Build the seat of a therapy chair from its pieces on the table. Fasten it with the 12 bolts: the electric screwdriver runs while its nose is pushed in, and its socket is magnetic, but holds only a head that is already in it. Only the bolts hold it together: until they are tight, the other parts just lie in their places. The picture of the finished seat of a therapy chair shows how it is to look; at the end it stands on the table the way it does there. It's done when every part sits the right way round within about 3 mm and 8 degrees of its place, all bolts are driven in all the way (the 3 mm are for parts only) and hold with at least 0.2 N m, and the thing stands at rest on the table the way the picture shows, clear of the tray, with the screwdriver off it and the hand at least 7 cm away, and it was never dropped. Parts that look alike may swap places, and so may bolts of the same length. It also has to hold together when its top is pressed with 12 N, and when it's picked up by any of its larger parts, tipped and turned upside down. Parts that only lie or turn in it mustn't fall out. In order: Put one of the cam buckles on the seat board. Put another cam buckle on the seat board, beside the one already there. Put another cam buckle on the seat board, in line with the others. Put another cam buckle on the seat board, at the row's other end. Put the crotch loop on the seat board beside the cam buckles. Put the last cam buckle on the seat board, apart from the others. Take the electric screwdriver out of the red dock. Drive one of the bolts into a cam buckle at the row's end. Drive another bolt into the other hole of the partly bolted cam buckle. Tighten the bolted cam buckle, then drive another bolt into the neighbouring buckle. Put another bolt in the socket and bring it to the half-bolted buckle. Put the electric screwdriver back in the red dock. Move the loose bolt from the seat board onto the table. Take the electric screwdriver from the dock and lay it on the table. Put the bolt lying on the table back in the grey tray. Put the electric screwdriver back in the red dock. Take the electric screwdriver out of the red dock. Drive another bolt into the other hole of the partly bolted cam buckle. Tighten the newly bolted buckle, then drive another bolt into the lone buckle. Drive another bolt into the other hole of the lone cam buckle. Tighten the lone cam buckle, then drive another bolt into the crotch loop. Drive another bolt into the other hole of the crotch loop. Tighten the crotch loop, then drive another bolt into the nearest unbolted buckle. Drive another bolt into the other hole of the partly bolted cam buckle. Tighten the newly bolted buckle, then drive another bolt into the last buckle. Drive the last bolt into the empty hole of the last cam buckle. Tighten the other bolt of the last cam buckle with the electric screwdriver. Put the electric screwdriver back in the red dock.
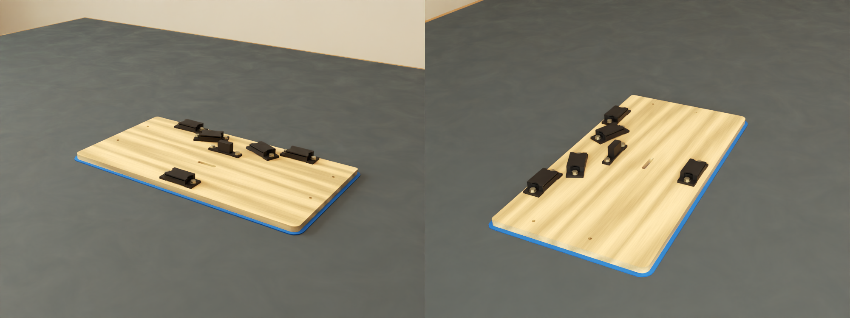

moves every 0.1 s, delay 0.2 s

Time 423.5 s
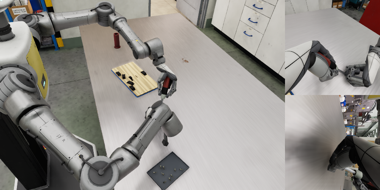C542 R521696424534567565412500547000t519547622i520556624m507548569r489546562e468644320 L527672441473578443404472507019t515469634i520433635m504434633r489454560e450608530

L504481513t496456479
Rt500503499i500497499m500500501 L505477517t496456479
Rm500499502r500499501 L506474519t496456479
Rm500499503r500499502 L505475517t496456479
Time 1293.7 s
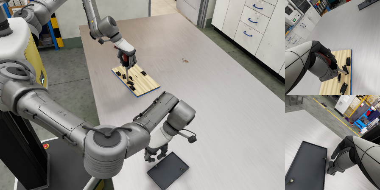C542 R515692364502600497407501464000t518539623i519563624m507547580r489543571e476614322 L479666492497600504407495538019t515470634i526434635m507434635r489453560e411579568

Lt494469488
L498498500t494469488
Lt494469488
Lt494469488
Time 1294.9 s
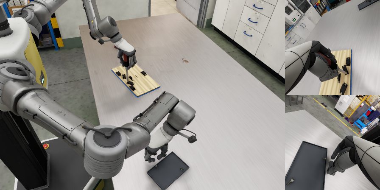C542 R515692363502600497407501464000t518539623i519563624m507547580r489543571e476614322 L479666492497600504407495538019t515469634i526434635m507434635r489453560e411579568

Lt494469488
Lt494469488
Lt494469488
Lt494469488
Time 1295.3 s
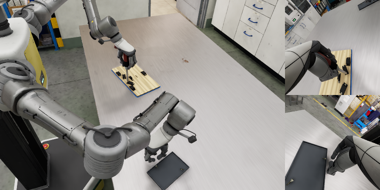C542 R515692363502600497407501464000t518539623i519563624m507547580r489543571e476614322 L479666492497600504407495538019t515469634i526434635m507434635r489453560e411579568

Lt494469488
Lt494469488
Lt494469488
Lt494469488
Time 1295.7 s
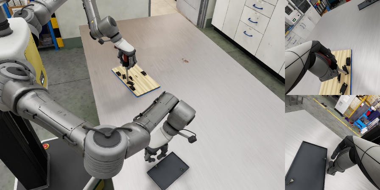C542 R515692363502600497407501464000t518539623i519563624m507547580r489543571e476614322 L479666492497600504407495538019t515469634i526434635m507434635r489453560e411579568

Lt494469488
Lt493469488
Lt493469488
Lt493469488
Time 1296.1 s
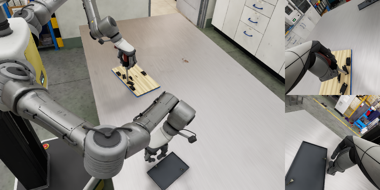C542 R515692363502600497407501464000t518539623i519563624m507547580r489543571e476614322 L479666492497600504407495538019t515469634i526434635m507434635r489453560e411579568

Lt493469488
Lt493469488
Lt493469488
Lt493469488
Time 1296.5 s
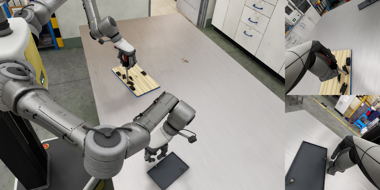C542 R515692363502600497407501464000t518539623i519563624m507547580r489543571e476614322 L479666492497600504407495538019t515469634i526434635m507434635r489453560e411579568

Lt493469488
Lt493469488
Lt493469488
Lt493469488
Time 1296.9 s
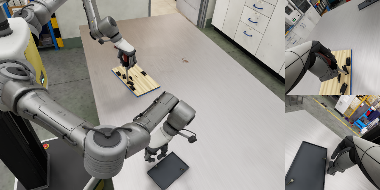C542 R515692363502600497407501464000t518539623i519563624m507547580r489543571e476614322 L479666492497600504407495538019t515469634i526434635m507434635r489453560e411579568

Lt493469488
Lt493469488
Lt493469488
Lt493469488
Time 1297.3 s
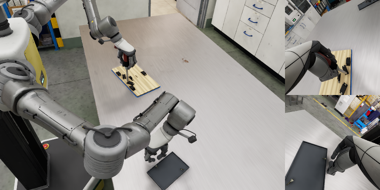C542 R515692363502600497407501464000t518539623i519563624m507547580r489543571e476614322 L479666492497600504407495538019t515469634i526434635m507434635r489453560e411579568

Lt493469488
Lt493469488
Lt493469488
Lt493469488
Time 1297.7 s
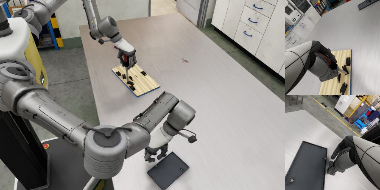C542 R515692363502600497407501464000t518539623i519563624m507547580r489543571e476614322 L479666492497600504407495538019t515469634i526434635m507434635r489453560e411579568

Lt493469488
Lt493469488
Lt493469488
Lt492469488
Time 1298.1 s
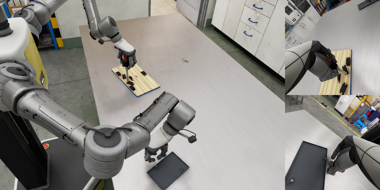C542 R515692363502600497407501464000t518539623i519563624m507547580r489543571e476614322 L479666492497600504407495538019t515469634i526434635m507434635r489453560e411579568

Lt492469488
Lt492469488
Lt492469488
Lt492469488
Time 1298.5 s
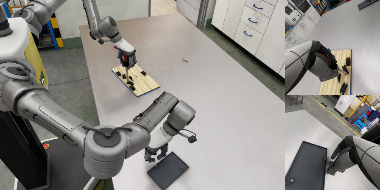C542 R515692363502600497407501464000t518539623i519563624m507547580r489543571e476614322 L479666492497600504407495538019t515469634i526434635m507434635r489453560e411579568

Lt492469488
Lt492469488
Lt492469488
Lt492469488
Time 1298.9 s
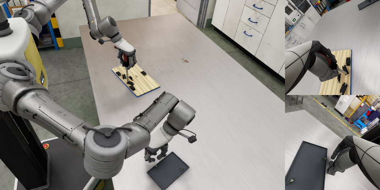C542 R515692363502600497407501464000t518539623i519563624m507547580r489543571e476614322 L479666492497600504407495538019t515469634i526434635m507434635r489453560e411579568

Lt492469488
Lt492469488
Lt492469488
Lt492469488
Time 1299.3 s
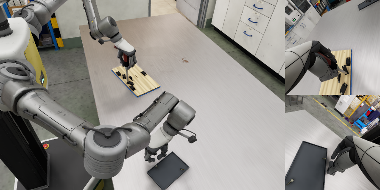C542 R515692363502600497407501464000t518539623i519563624m507547580r489543571e476614322 L479666492497600504407495538019t515469634i526434635m507434635r489453560e411579568

Lt492469488
R499500498500499500500 L499498501t492469488
R500503493500498500500 L499498502t492469488
R501507489500497500500 L499499502t492469488
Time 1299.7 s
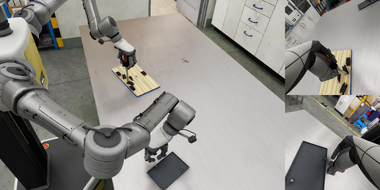C542 R515692363502600497407501464000t518539623i519563624m507547580r489543571e476614322 L479666492497600504407495538019t515469634i526434635m507434635r489453560e411579568

R502509488500497500500 L499500501t492469488
R502509491500497500500 L498501501t492469488
R500506496 L498501501t492469488
R499504499 L499500501t492469488
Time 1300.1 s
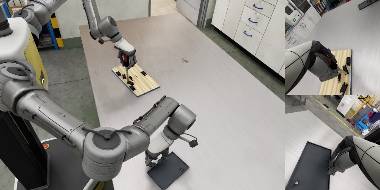C542 R516696359502600497408500460000t518539623i519563624m507547580r489543571e476616321 L479666493497600504407496538019t515469634i526434635m507434635r489453560e411580569

L501500500t492469488
L501500499t491469488
L498500500t491469488
L496500501t491469488m500511496
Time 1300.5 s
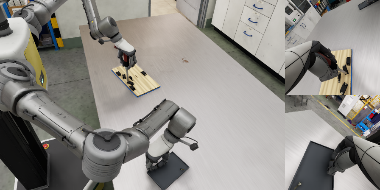C542 R516697358502600497409501459000t518539623i519562623m507547580r489543571e476616322 L479666493497600504407496538019t515470634i526434635m507434635r489453560e411580568

L499500500t491469488
Ri499500501 L501500499t491469488
L498500501t491469488i497514495
L497500503t491469488
